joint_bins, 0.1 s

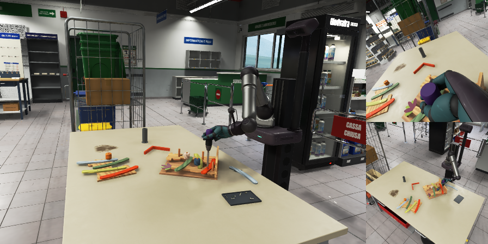R joints -26 48 22 87 101 -90 27, 594 176 208, 83 -24 -51, -28 -96 -1, 1, tips 17 42 122, 23 58 124, 6 58 125, -10 44 56, -22 42 51. Torso joints 642. Base. Camera 1220 1292 573, -40 -89 -22, -92 40 3

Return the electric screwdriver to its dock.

133 121 127 133 127 131 124 0 128 128 128 128 128 128 128 128 128 128 128 128 128 128 128 128 128 128 128
